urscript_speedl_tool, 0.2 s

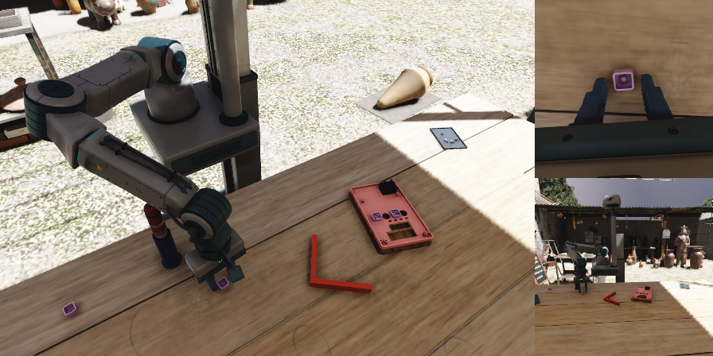R -113 659 367, 0 100 0, -78 0 -62, 37. Base. Camera 688, -1 69 72, 100 2 0

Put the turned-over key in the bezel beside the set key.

speedl(in_tool([0.000, 0.001, 0.029, -0.02, 0.01, 0.02]), a=5)
rq_move(169)
set_base([0.000, 0.000, 0.00])
